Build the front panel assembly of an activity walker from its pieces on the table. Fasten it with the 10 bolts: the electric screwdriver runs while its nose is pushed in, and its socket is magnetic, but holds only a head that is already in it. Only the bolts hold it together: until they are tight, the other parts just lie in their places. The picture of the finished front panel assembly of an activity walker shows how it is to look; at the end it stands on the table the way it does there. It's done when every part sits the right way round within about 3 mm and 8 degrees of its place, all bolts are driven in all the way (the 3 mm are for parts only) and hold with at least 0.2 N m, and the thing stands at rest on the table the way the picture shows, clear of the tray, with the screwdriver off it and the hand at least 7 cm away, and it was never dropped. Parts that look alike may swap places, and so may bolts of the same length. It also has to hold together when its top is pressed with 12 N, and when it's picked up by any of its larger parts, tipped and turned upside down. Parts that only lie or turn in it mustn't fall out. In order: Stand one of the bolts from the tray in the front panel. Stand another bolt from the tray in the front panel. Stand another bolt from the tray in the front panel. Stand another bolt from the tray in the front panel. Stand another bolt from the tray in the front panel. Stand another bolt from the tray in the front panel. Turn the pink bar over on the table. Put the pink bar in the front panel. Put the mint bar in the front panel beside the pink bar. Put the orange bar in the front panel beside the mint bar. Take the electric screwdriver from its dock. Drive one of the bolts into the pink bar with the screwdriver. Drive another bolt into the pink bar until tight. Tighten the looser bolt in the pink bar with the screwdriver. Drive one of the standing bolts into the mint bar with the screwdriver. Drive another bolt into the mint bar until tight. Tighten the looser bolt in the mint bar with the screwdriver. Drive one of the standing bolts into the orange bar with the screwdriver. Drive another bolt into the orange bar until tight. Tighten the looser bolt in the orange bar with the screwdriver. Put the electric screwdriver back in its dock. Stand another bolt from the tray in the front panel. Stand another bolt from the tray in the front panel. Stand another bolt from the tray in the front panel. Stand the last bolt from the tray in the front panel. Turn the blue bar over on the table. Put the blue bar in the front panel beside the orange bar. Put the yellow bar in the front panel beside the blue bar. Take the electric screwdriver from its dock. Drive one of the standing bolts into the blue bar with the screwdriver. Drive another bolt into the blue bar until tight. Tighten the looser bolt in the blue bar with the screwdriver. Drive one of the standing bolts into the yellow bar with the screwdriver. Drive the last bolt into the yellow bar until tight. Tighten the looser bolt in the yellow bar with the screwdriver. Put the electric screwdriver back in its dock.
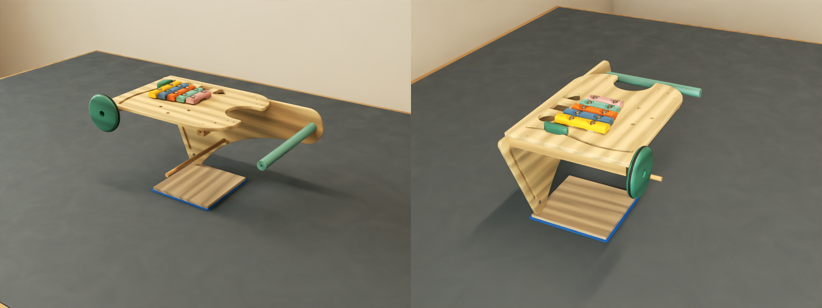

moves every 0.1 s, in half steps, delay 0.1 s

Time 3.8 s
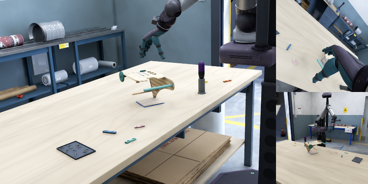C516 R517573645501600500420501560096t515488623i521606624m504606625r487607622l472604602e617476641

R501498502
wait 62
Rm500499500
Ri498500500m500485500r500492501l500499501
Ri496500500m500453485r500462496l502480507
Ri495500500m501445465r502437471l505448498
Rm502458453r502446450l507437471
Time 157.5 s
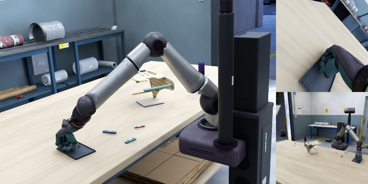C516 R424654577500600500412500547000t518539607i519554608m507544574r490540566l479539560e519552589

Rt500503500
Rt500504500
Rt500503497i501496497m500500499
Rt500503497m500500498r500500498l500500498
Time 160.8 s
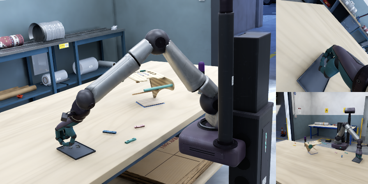C516 R424648578500600500412500548000t518540607i519552609m507545563r490543556l478542551e522549591

R528416561510516493500
R536408577513520491500
R538406583515522490500
R537408588517524489500
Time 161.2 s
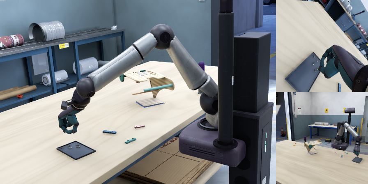C516 R428634589505600506417501556000t518540607i519552609m507545563r490543556l478542551e530543594

R537408588516524487500
R537406586516524487500
R539406585516524487500
R539406585514524486500
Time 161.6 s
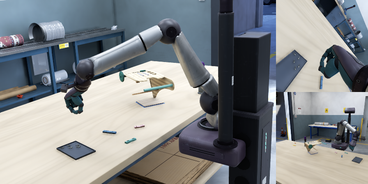C516 R434620602512598513425501566000t518540607i519552609m507545563r490543556l478542551e534540596

R539410589514524486500
R541416595513524484500
R545430605513524484500
R548444610513524484500
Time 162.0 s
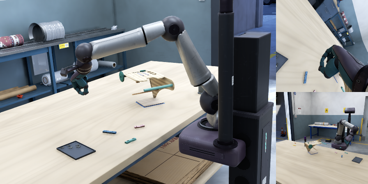C516 R441604618522596518435501576000t518540607i519552609m507545563r490543556l478542551e538538598

R550460616513524484500
R549472618512524482500
R550484620511524483500
R550492620509522485500
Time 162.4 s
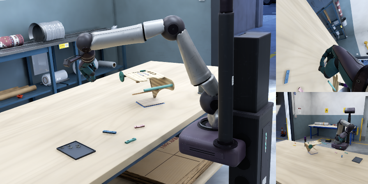C516 R449596637534592521446500584000t518540607i519552609m507545563r490543556l478542551e538538601

R552496622508518487500
R550498623505514489500e500502536
R551500625
R553500623
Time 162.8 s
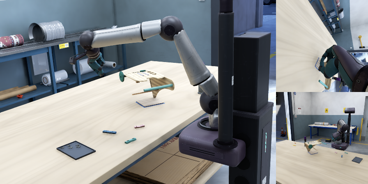C516 R458595658544587521457501590000t518540607i519552609m507545563r490543556l478542551e537539605

R555502624
R557504623
R557510623
R557514623
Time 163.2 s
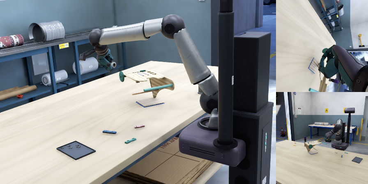C516 R467596679545587520458501591000t518540607i519552609m507545563r490543556l478542551e540538612

R556520621
R553526621
R554528622
R552528622
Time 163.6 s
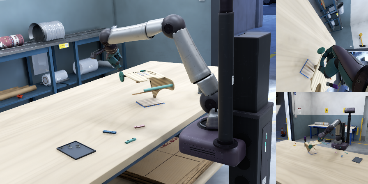C516 R476599700546587520458501591000t518540607i519552609m507545563r490543556l478542551e541539618

R549526618
R545524612
R543522601503500501500
R537522581
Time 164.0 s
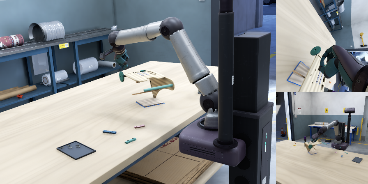C516 R484604721545587520458501591000t518540607i519552609m507545563r490543556l478542551e540542627

R527524556
R518522534
R509516518i504483486
R506508508
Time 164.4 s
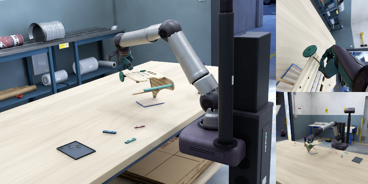C516 R489608733545587520458501591000t518540607i519552609m507545563r490543556l478542551e539545633

R502504503
hold
hold
hold
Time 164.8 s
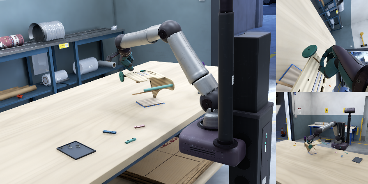C516 R490610734545587521458500591000t518540607i519552609m507545563r490543556l478542551e539546634

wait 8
R502502499
R501508497
R501512497
R499512498
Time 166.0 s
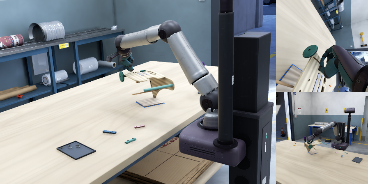C516 R490611734545587521458500591000t518540607i519552609m507545563r490543556l478542551e538546634

R500510500
Re503504508
hold
Rt503516490
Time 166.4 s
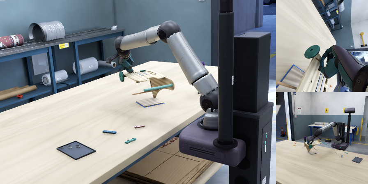C516 R489612734545587521458500591000t518540607i519552609m507545563r490543556l478542551e538547634

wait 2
R502500499
hold
Rt503514491i504485488
Rt501506497i501493496
Rt500499500i500501500
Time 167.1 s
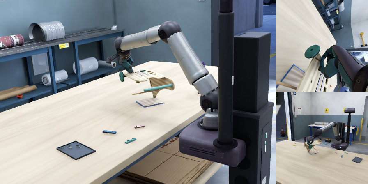C516 R489612734545587521458500591000t518540607i519552609m507545563r490543556l478542551e539547635

Rt500497500i500503500
Rt500496500i500504500
Rt500497500i499505500m500500501r500499501l500500501
Rt500499500m500499505r500498503l500498503
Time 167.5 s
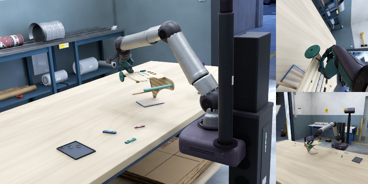C516 R489612734545587521458500591000t518537607i519555609m507545563r490543556l478542551e539547635

Rt500501500m500499506r500498503l500499503
Rm500499507r500497504l501498505
Rm500500502r500499505l500500503
Rt500497499i500502499m499500502l500500503
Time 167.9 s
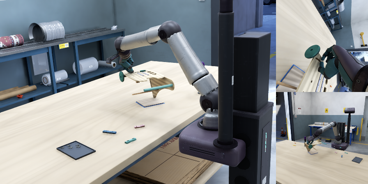C516 R489612734545587521458500591000t518537607i518557609m507543570r490540560l478540555e539547635

Rm499500502r500501503l500500502
Rr500500502
Rt500499500m500500502r500500502
Rm500500502r500500502l500500501
R502492499
R502486499498500501500r500500501
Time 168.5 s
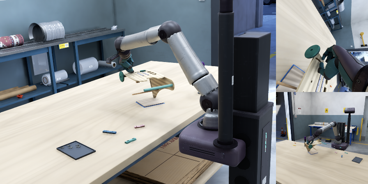C516 R489612734545587521458500591002t518534606i518559608m506543573r490540565l478540558e539547635

R506482501495500511500l501499501
R512484504488500522500
R518484505483500533500
R519484507480500539500
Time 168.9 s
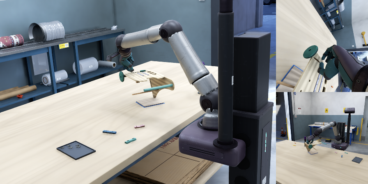C516 R490610734541589518458501591002t518534606i518560608m506543574r490540566l479539559e541545635

R520484506481500541500
R520484506481500541500
R518484505482500538500
R517486503483500535500
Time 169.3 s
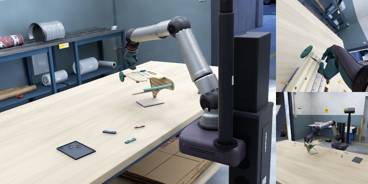C516 R492608735519598508458501591002t518534606i518560608m506543574r490540566l479539559e550542637

R513488501487500528500
R510492501493500519500
R504496499497500509500
hold
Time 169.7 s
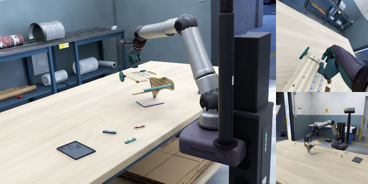C516 R493606735501600500458501591002t518534606i518560608m506543574r490540566l479539559e558541639

hold
hold
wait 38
R497494488500502500500
R488486467500506500500
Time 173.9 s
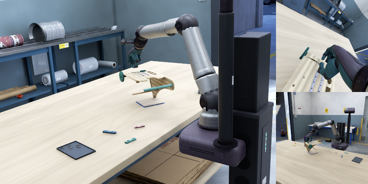C516 R493607735500600499458501591002t518534606i518560608m506543574r490540566l479539559e558541639

R476482434500512500500
R466486405500518500500
R458492386500524500500
R454494379500528500500
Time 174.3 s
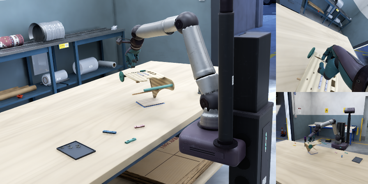C516 R489604723500600499465501594002t518534606i518560608m506543574r490540566l479539559e557538632

R453496378500530500500
R450498377500530500500
R448500378500528500500
R448500378500528500500
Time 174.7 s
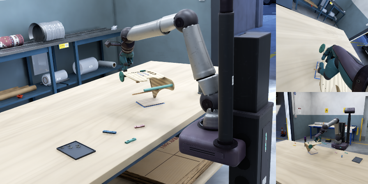C516 R479604700500600499484501599002t518534606i518560608m506543574r490540566l479539559e554534617

R450502380499528498500
R448504378499530498500
R448510381500530500500
R449520383500530500500e462510482
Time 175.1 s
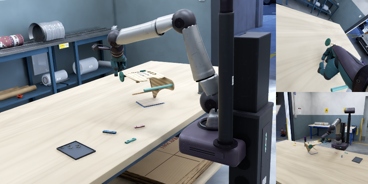C516 R471605681500600499499501600002t518534606i518560608m506543574r490540566l479539559e551534613

R450530384500528500500
R452536383499528498500
R455538384500528500500
R456538386498528501500
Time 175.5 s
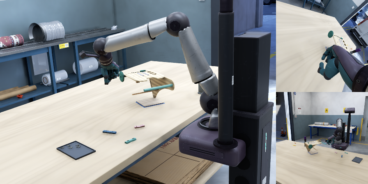C516 R461611659500600500518500598002t518534606i518560608m506543574r490540566l479539559e542537608

R457542387498524501500
R455546388
R452548388
R453548389
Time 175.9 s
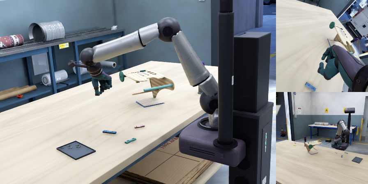C516 R453617642500600500528500596002t518534606i518560608m506543574r490540566l479539559e534540604

R452546388
R454544387
R453544385
R456544386
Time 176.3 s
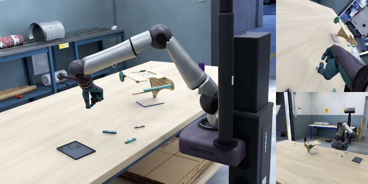C516 R445625622500600500529500596002t518534606i518560608m506543574r490540566l479539559e525546598

R457544387e446554461
R460544388
R459544391
R460544392
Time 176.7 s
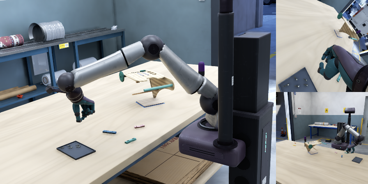C516 R437633602500600500528500596002t518534606i518560608m506543574r490540566l479539559e516555591

R461546401
R464548413
R473550437
R485548462
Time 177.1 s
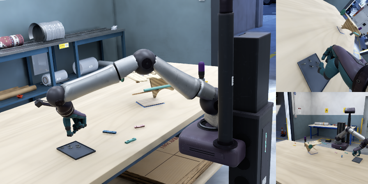C516 R430642586500600500528500596002t518534606i518560608m506543574r490540566l479539559e508567582

R495538484
R499524496
R502512499
R503504501
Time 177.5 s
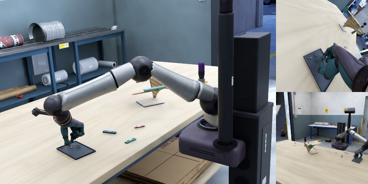C516 R428648582500600500528500596002t518534606i518560608m506543574r490540566l479539559e505573579

hold
hold
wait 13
R501504502
R498508504
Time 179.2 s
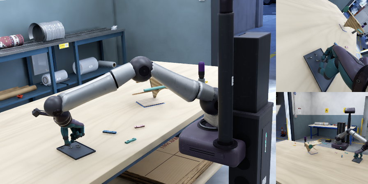C516 R428648582500600500528500596002t518534606i518560608m506543574r490540566l479539559e505573580

R496512505
R496510505
R498510504
R498510504
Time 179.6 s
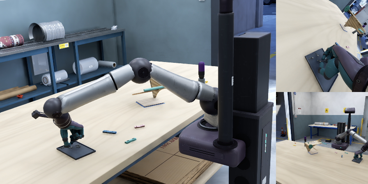C516 R427651583500600500528500596002t518534606i518560608m506543574r490540566l479539559e504574580

R498512504
R496512505
R496512505
R498510504
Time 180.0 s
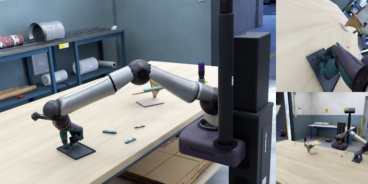C516 R426653584500600500528500596002t518534606i518560608m506543574r490540566l479539559e503576580

R499508503
R501506502500500500500
R503504501
R504504499
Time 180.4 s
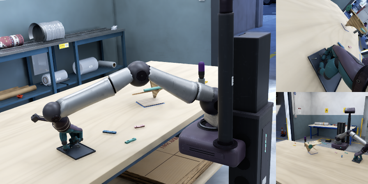C516 R426655584500600500528500596002t518534606i518560608m506543574r490540566l479539559e502577580

R504506499
R504506499
R503498501
Rt500500501i499501502
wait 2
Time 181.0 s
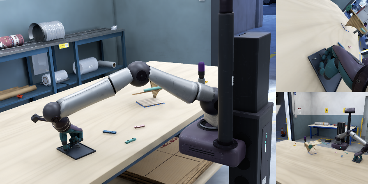C516 R426655584500600500528500596002t518534606i518559607m506543574r490540566l479539559e502577580

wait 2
R503500498t500505500i501495501
Ri501495500
Ri501495500
Ri500495500
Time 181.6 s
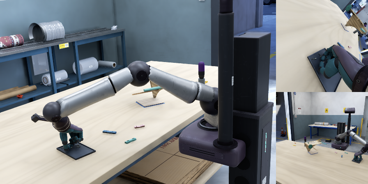C516 R426655584500600500528500596000t518538607i519555608m506543574r490540566l479539559e502577580

Ri500496500
R504496499t500503500
R504502499t500503498i500497498
Rt501509494i502492494m500501498r500500497l500500498
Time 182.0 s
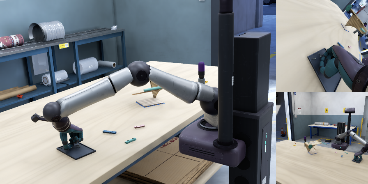C516 R426654584500600500528500596000t518539607i519552608m506543574r490540566l479539559e502577580

R503502501t502514490i503486490m500500497
Rt502515490i503485489m500500497r500500497l501500497
Rt502516490m500500497r500500497
Rm500500497r500500497l501501498
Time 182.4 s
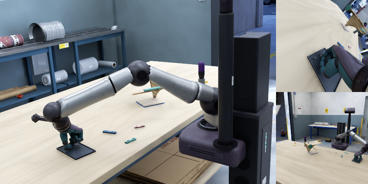C516 R426655584500600500528500596000t518540606i519552608m506543571r490540563l479539557e502577580

R502498499m500500497r500500497l500500498
R502492499m500500497r500500497l500500498
R502484499i503484489m500500497l500500498
R501468502t502515490m500500497r500501497l500501498
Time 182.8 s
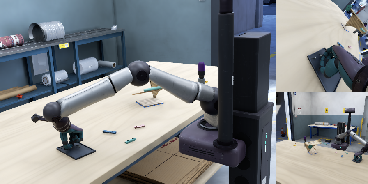C516 R426654584500600500528500596000t518540606i520552608m506544567r490540560l479539554e503577580

R501458502m500500497l500501498
R501466502m500501498
Rr499501499l500501499
Rm500501499r499501499l500501499
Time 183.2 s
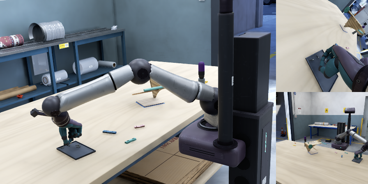C516 R426649584500600500528500596000t518540606i519552608m506544564r491541557l479541552e503575580

hold
Rr500501499
hold
Rr500501499
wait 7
Ri504484488
hold
R503496501
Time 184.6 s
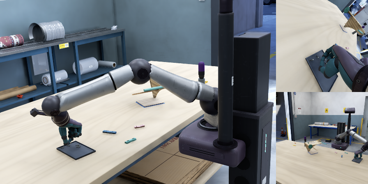C516 R426649584500600500528500596000t518540606i519552608m506545563r490543556l478542551e503575580

R508478512499496498500
R512452526499492496500
R523426549498484489500
R532410570497476485500
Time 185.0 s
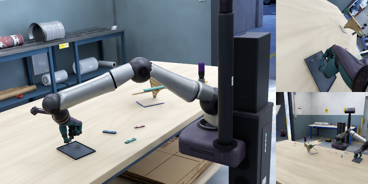C516 R426646586501600499526500596000t518540606i519552608m506545563r490543556l478542551e505573581

R536402584497472481500
R537398588497468481500
R537398588498468479500t502515490
R536398587500468478500
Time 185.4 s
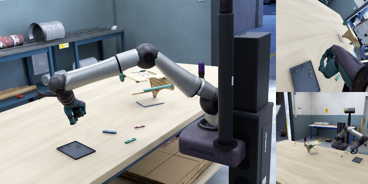C516 R433628600513599498509501600000t518540606i519552608m506545563r490543556l478542551e514558590

R536398587500468478500
R536398587503468479500
R539400592503468479500
R541404595504468481500e543462539
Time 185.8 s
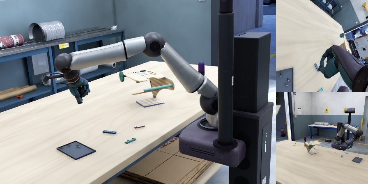C516 R439610616525597502489501599000t518540606i519552608m506545563r490543556l478542551e521550596

R546418602504468481500
R549434611506468480500
R552456619507468481500
R550472623508468480500i504484487
